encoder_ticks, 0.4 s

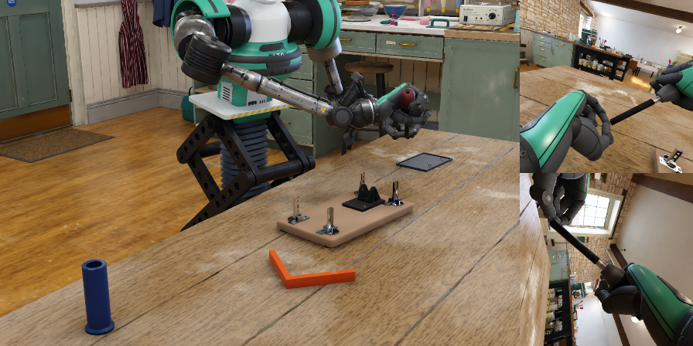R joints 94 35 -111 86 74 32 -38, 644 31 214, 83 48 -28, -25 77 59, 0, tips 36 63 103, 20 36 70, 6 35 70, -9 30 66, -21 29 65. L joints 8 23 -34 125 -35 -61 111, 523 93 126, 71 -44 -54, -63 -74 -24, 0, tips 18 -41 106, 19 -54 108, 7 -45 65, -11 -43 58, -22 -41 53. Torso joints 225. Base. Camera 1612 -1290 594, -73 60 -31, 64 77 -1
3116,2449,791,3023,2894,2407,1620,0,36,63,103,20,36,70,6,35,70,-9,30,66,-21,29,65,2142,2309,1666,3474,1651,1354,3312,0,18,-41,106,19,-54,108,7,-45,65,-11,-43,58,-22,-41,53,225,0,0,2048

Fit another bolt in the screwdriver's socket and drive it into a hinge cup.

3118,2450,791,3026,2895,2404,1621,0,35,65,102,22,43,57,6,43,57,-10,40,50,-21,39,48,2137,2257,1616,3418,1429,1327,3390,0,18,-44,104,19,-51,106,7,-45,65,-11,-43,57,-22,-41,53,225,0,0,2048
